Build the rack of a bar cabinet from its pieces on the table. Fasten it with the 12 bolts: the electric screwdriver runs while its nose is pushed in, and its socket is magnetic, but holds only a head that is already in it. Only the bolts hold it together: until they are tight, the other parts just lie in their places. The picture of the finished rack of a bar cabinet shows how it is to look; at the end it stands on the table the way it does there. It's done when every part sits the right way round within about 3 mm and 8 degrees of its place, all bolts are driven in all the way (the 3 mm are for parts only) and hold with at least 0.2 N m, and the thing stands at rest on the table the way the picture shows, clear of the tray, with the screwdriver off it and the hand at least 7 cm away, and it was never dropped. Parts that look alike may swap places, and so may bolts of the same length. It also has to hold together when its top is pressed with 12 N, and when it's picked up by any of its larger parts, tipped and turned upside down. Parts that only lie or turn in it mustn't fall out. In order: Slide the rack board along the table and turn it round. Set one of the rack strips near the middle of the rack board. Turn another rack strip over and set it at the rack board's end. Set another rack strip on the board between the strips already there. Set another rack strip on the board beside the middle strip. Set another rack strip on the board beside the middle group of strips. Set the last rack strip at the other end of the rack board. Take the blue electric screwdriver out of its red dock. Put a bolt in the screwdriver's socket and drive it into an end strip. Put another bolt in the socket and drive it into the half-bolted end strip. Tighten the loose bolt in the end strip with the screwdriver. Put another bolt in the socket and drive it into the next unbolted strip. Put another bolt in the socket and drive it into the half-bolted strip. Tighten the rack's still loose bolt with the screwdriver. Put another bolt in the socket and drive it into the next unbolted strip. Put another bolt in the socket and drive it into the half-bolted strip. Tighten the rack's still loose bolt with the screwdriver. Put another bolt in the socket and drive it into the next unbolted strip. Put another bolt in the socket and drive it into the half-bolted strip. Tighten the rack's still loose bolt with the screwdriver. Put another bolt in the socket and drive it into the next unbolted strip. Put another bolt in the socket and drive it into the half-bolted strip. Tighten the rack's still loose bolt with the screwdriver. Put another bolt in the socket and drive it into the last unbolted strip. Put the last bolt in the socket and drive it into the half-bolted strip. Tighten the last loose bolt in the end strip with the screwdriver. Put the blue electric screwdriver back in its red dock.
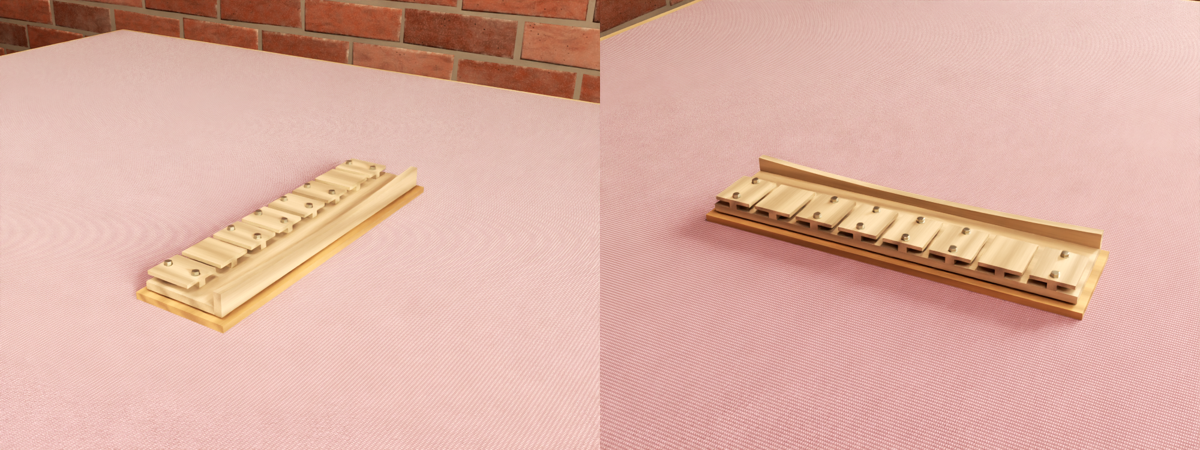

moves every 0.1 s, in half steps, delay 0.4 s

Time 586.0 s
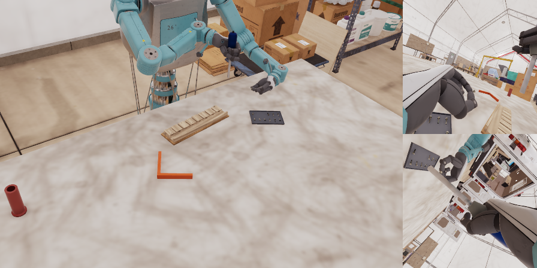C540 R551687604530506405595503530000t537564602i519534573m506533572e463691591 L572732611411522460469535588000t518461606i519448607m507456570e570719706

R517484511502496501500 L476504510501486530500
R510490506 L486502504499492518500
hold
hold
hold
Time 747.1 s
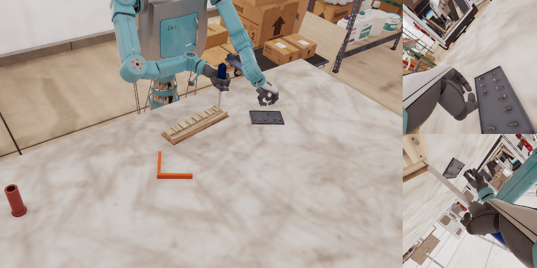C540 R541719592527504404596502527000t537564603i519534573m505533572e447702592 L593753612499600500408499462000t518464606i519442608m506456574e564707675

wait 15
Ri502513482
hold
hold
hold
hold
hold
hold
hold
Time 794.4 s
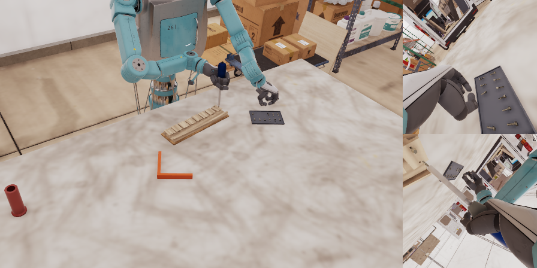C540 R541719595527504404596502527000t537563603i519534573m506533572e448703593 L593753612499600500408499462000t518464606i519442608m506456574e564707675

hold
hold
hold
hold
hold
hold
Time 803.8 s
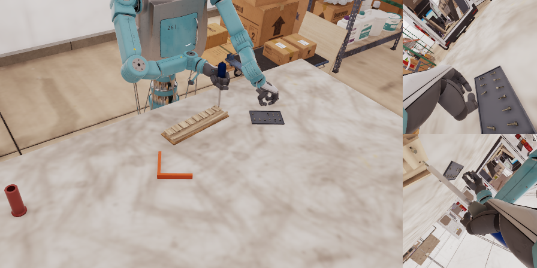C540 R541719595527504404596502527000t537563603i520534573m506533572e448703593 L593753612499600500408499462000t518464606i519442608m506456574e564707675

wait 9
Rm499511484
hold
hold
hold
hold
R500498496m500511484
R503500490i502513482
R503500490
R502502497
R500502500502500501500
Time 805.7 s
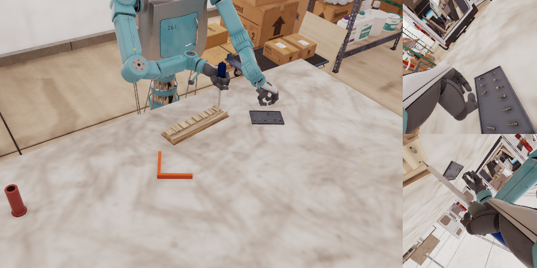C540 R541719595527504404596502527000t537563603i520534573m505533572e448703593 L593753612499600500408499462000t518464606i519442608m506456574e564707675

R500502500
R500502500m501511484
R500504500
hold
R499502502
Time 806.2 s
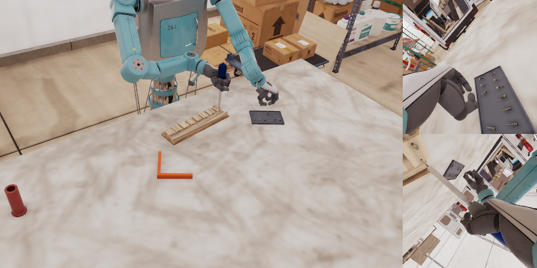C540 R542720594527504404596502527000t537563603i519534573m505533572e448702593 L593753612499600500408499462000t518464606i519442608m506456574e564707675

hold
hold
R500500500
R500502500m500511484
hold
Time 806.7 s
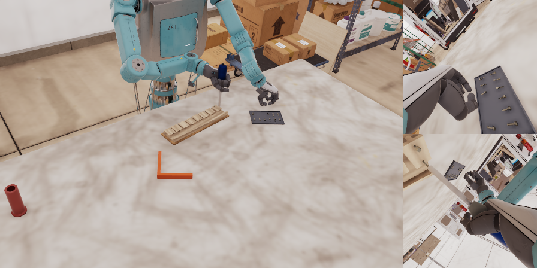C540 R542720594527505404596502527000t537563603i519534573m506533572e448703593 L593753612499600500408499462000t518464606i519442608m506456574e564707675

R500502500
hold
hold
hold
hold
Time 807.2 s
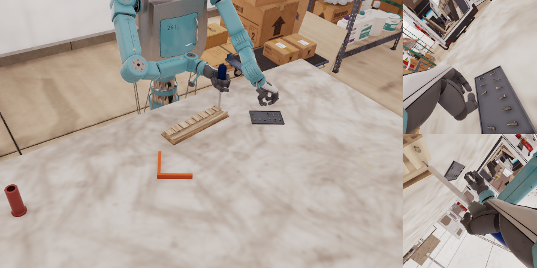C540 R542721594527505404596502527000t537563603i519534573m506533572e447703593 L593753612499600500408499462000t518464606i519442608m506456574e564707675

hold
hold
hold
hold
hold
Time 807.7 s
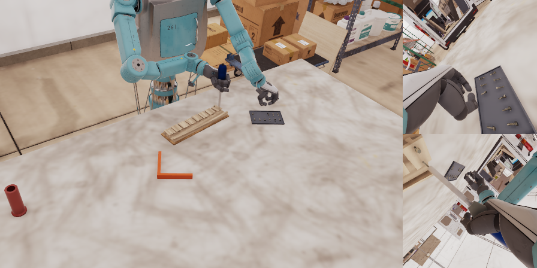C540 R542721594527505404596502527000t537563603i519534573m506533572e447703593 L593753612499600500408499462000t518464606i519442608m506456574e564707675

hold
R500498500
R500496500
R501494498
R502492501i503512482
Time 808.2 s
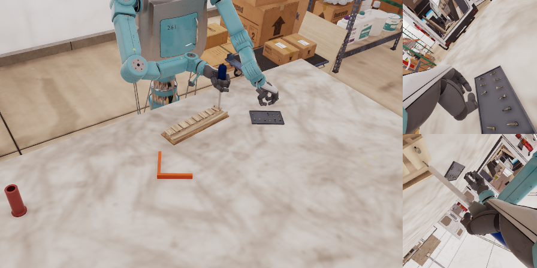C540 R542721594527506404596502527000t537563603i519534573m506533572e447703593 L593753612499600500408499462000t518464606i519442608m506456574e564707675

R499490506
R499490511
R498494508
hold
hold
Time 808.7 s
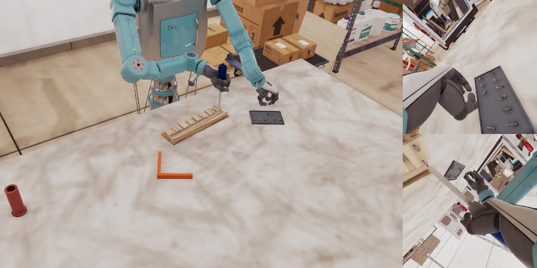C540 R542720594527505404596502527000t537563603i519534573m506533572e448703593 L593753612499600500408499462000t518464606i519442608m506456574e564707675

hold
hold
hold
hold
hold
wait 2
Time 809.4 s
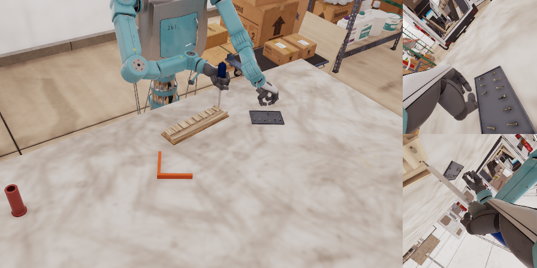C540 R541719595527505404596502527000t537563603i520534573m506533572e448703593 L593753612499600500408499462000t518464606i519442608m506456574e564707675

hold
Rm499511484
hold
hold
hold
Rm500511484
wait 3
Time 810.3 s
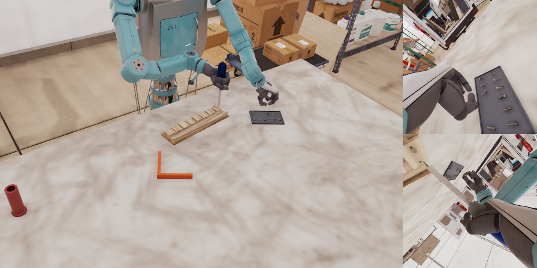C540 R541719595527505404596502527000t537563603i520534573m505533572e448703593 L593753612499600500408499462000t518464606i519442608m506456574e564707675

hold
hold
hold
hold
Ri502513482m501511484
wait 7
Rm500511484
hold
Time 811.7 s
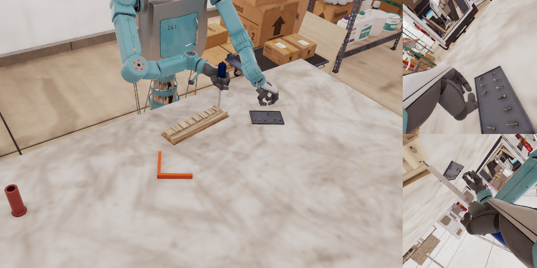C540 R541719595527505404596502527000t537563603i519534573m506533572e448703593 L593753612499600500408499462000t518464606i519442608m506456574e564707675

hold
hold
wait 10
Rm499511484
hold
hold
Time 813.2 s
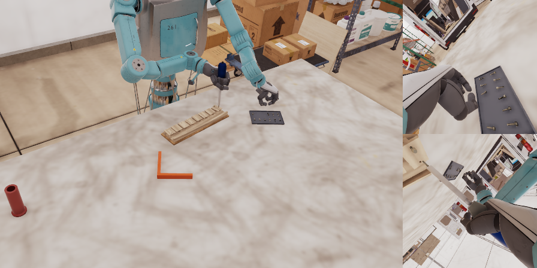C540 R541719595527505404596502527000t537563603i519534573m506533572e448703593 L593753612499600500408499462000t518464606i519442608m506456574e564707675

hold
hold
Rm500511484
hold
hold
Rm501511484
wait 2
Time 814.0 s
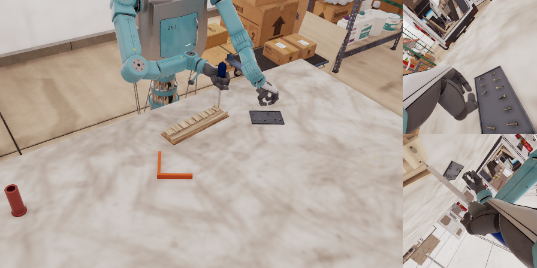C540 R541719595527505404596502527000t537563603i519534573m505533572e448703593 L593753612499600500408499462000t518464606i519442608m506456574e564707675

hold
hold
Ri503512482
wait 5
Rm500511484
hold
hold
hold
hold
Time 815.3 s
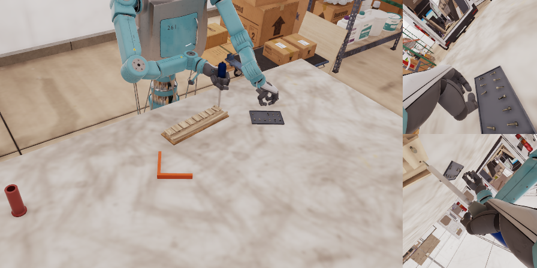C540 R541719595527505404596502527000t537563603i520534573m506533572e448703593 L593753612499600500408499462000t518464606i519442608m506456574e564707675

hold
hold
Rm499511484
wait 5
Rm500511484
hold
hold
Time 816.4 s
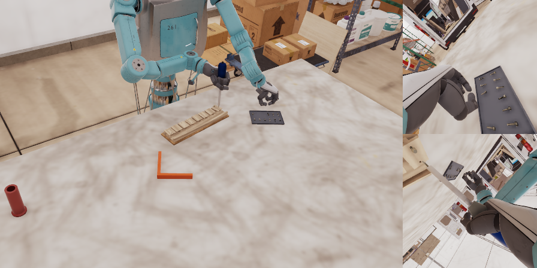C540 R541719595527505404596502527000t537563603i520534573m505533572e448703593 L593753612499600500408499462000t518464606i519442608m506456574e564707675

Ri502512482
hold
hold
Rm501511484
hold
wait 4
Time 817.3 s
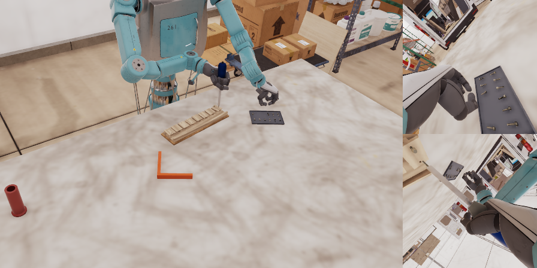C540 R541719595527505404596502527000t537563603i519534573m506533572e448703593 L593753612499600500408499462000t518464606i519442608m506456574e564707675

hold
hold
hold
Rm500511484
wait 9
Rm499511484
hold
hold
hold
hold
Rm500511484
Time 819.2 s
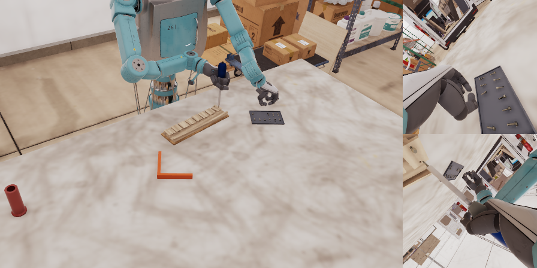C540 R541719595527505404596502527000t537563603i519534573m505533572e448703593 L593753612499600500408499462000t518464606i519442608m506456574e564707675

hold
R502500497
R505500491e505492496
R505502491m501511484
hold
R500502500
hold
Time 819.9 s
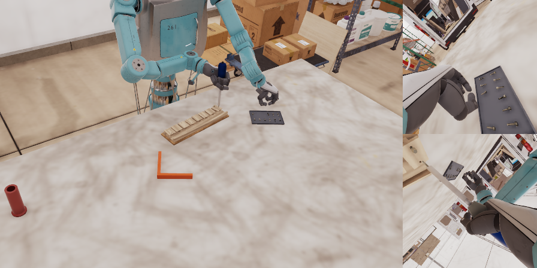C540 R542719595527505404596502527000t537563603i519534573m505533572e448703593 L593753612499600500408499462000t518464606i519442608m506456574e564707675

R499502502
R499502502
R500502500
R502502501
R500502500
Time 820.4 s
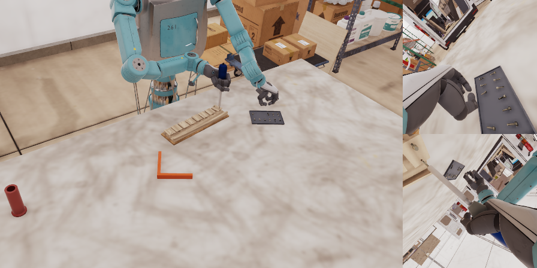C540 R542720594527505404596502527000t537563603i519534573m506533572e448702593 L593753612499600500408499462000t518464606i519442608m506456574e564707675

R500502500
hold
R499502502
Rm500511483
hold
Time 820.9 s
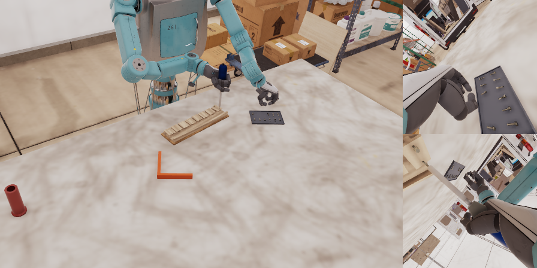C540 R542721594527504404596502527000t537563603i519534573m506533572e448702593 L593753612499600500408499462000t518464606i519442608m506456574e564707675

hold
hold
Rm500511484
hold
hold
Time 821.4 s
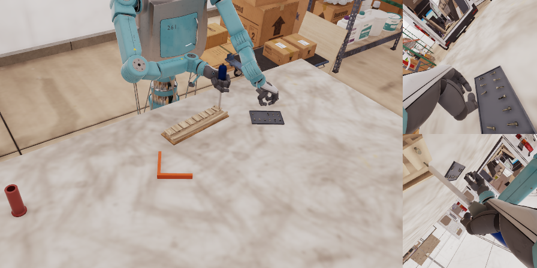C540 R542721594527504404596502527000t537563603i519534573m506533572e448703593 L593753612499600500408499462000t518464606i519442608m506456574e564707675

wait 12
Rm500511485
hold
hold
Ri503513482
hold
hold
hold
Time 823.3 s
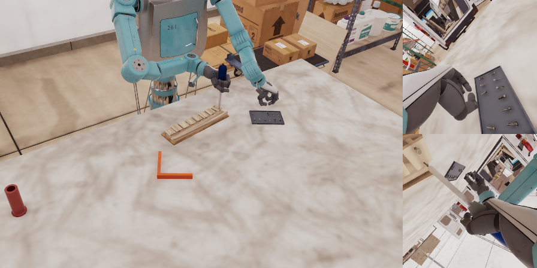C540 R542721594527504404596502527000t537563603i519534573m505533572e448703593 L593753612499600500408499462000t518464606i519442608m506456574e564707675

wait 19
Ri502513483
hold
hold
hold
hold
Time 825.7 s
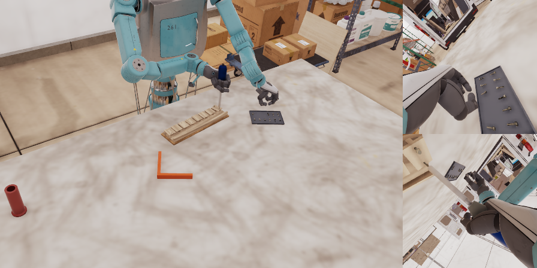C540 R542721594527504404596502527000t537563603i520534573m505533572e448703593 L593753612499600500408499462000t518464606i519442608m506456574e564707675

hold
hold
hold
hold
hold
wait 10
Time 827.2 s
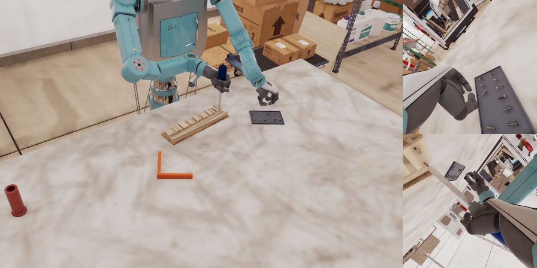C540 R542721594527505404596502527000t537563603i519534573m505533572e448703593 L593753612499600500408499462000t518464606i519442608m506456574e564707675

Ri503512482
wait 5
R498500499
R499500497
hold
R498500499
R497500498
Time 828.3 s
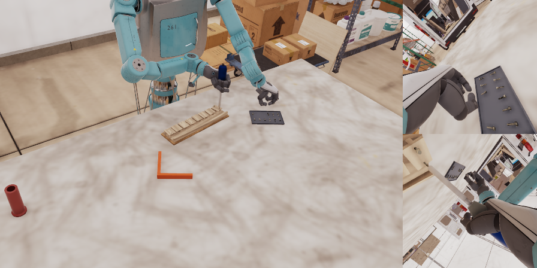C540 R542721594527504404596502527000t537563603i520534573m505533572e448703593 L593753612499600500408499462000t518464606i519442608m506456574e564707675

hold
R499500497
R499500497
R497500498
hold
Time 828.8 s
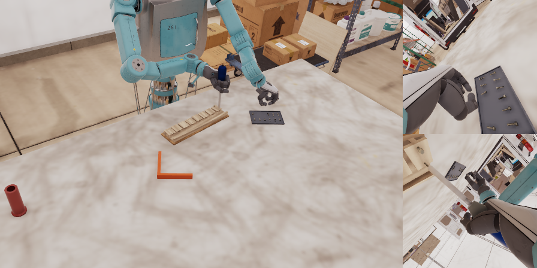C540 R542722593527505404596502527000t537563603i520534573m505533572e447703593 L593753612499600500408499462000t518464606i519442608m506456574e564707675

R498500499
hold
R500502500i502513482
hold
R500502500
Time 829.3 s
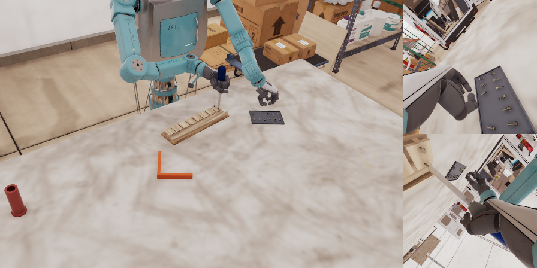C540 R541722593527505404596502527000t537563603i520534573m505533572e447703593 L593753612499600500408499462000t518464606i519442608m506456574e564707675

hold
R498502499
hold
R500502500
R500504500
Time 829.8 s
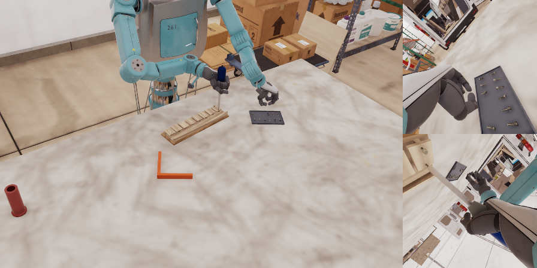C540 R541722593527505404596502527000t537563603i519534573m505533572e447703593 L593753612499600500408499462000t518464606i519442608m506456574e564707675

R500506500
hold
R500506500
R500508500
hold
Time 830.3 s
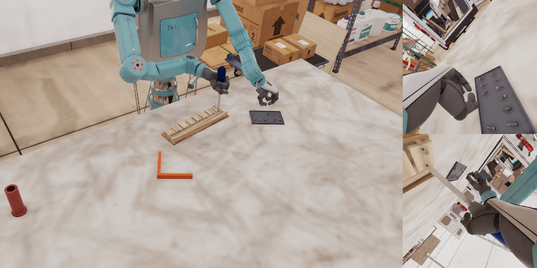C540 R541723593527505404596502527000t537563603i519534573m505533572e446703593 L593753612499600500408499462000t518464606i519442608m506456574e564707675

R499508502
hold
hold
hold
hold
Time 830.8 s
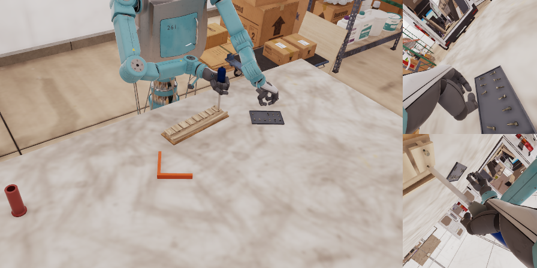C540 R541723592527505404596502527000t537563603i519534573m505533572e446703593 L593753612499600500408499462000t518464606i519442608m506456574e564707675

R499506502
hold
hold
hold
hold
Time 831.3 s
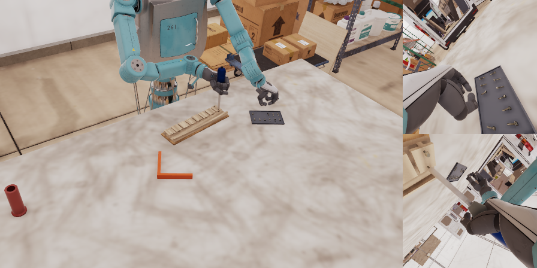C540 R541724593527506404596502527000t537563603i519534573m505533572e446703593 L593753612499600500408499462000t518464606i519442608m506456574e564707675

hold
R499502502
R499500502i503512482
R500498500
hold
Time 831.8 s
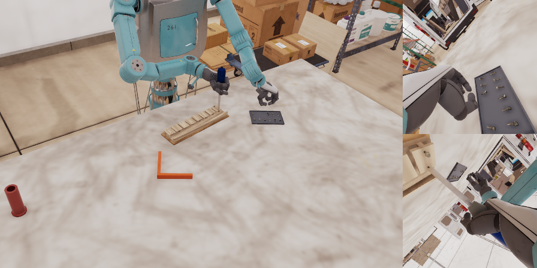C540 R541724593527505404596502527000t537563603i519534573m505533572e446703593 L593753612499600500408499462000t518464606i519442608m506456574e564707675

R499500502
hold
hold
hold
hold
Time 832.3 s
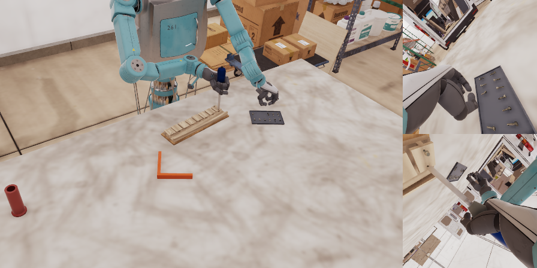C540 R541723593527505404596502527000t537563603i520534573m505533572e446703593 L593753612499600500408499462000t518464606i519442608m506456574e564707675

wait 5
R500504500
R500506500
R499506502
R499506502
Rm501511485
hold
hold
hold
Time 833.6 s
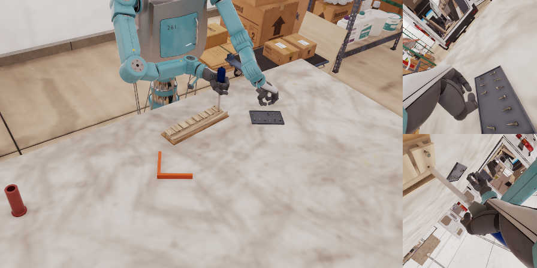C540 R541724593527505404596502527000t537563603i519534573m505533572e446703594 L593753612499600500408499462000t518464606i519442608m506456574e564707675

R499506502
Rm500511485
R500506500
R502506501
hold
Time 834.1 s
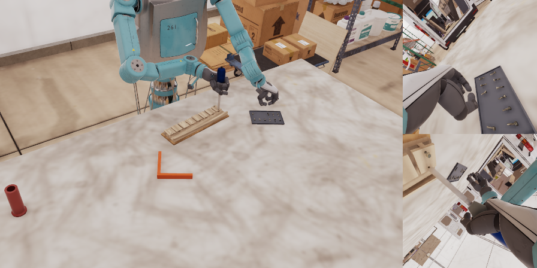C540 R541724593527505404596502527000t537563603i520534573m506533572e446703593 L593753612499600500408499462000t518464606i519442608m506456574e564707675

R499506502
R499506502
hold
R499508502
hold
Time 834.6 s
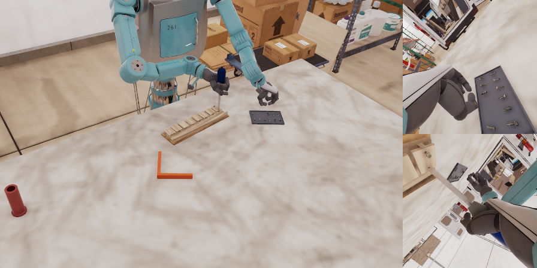C540 R541724593527505404596502527000t537563603i519534573m506533572e446704594 L593753612499600500408499462000t518464606i519442608m506456574e564707675

hold
hold
hold
hold
R500506500
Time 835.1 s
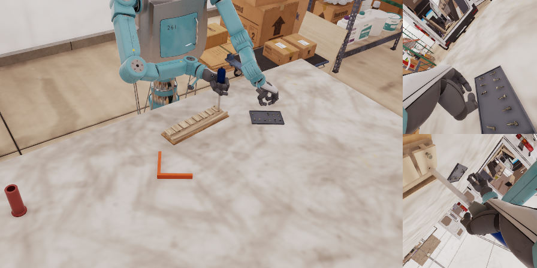C540 R541725593527505404596502527000t537563603i519534573m506533572e446704594 L593753612499600500408499462000t518464606i519442608m506456574e564707675

hold
hold
R499506502
hold
hold
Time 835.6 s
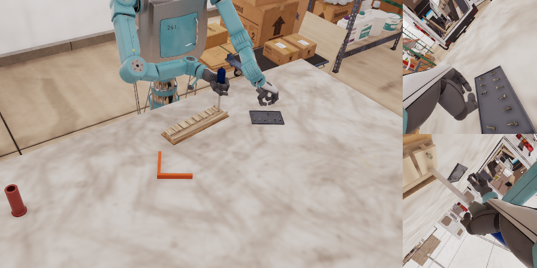C540 R541725593527505404596502527000t537563603i519534573m506533572e446704594 L593753612499600500408499462000t518464606i519442608m506456574e564707675

R499506502
hold
hold
hold
hold
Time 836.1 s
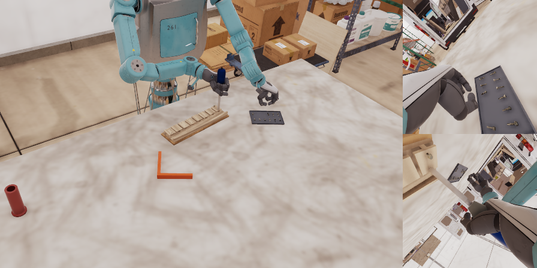C540 R541725593527505404596502527000t537563603i519534573m506533572e446704594 L593753612499600500408499462000t518464606i519442608m506456574e564707675

Ri502512482
hold
hold
hold
hold
